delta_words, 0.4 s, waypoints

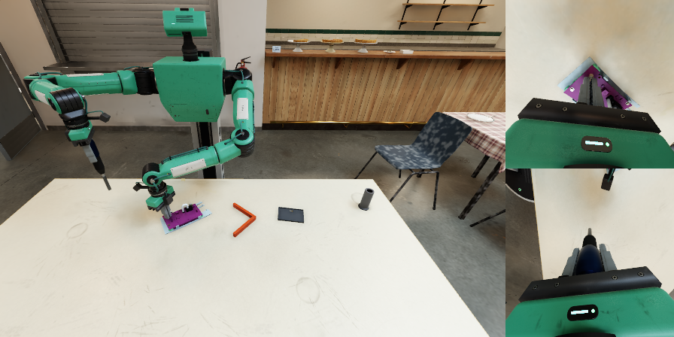R -585 451 733, 3 100 1, 37 0 -93, 37. L -353 718 695, 9 100 -3, 36 0 93, 3. Base. Camera 1510, 1 56 83, 100 -1 0

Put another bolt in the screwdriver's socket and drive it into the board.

R up 1 close 37 L right 2 up 44 near 1 tipaway 2 cw 1 tipleft 3 close 2 B500500500
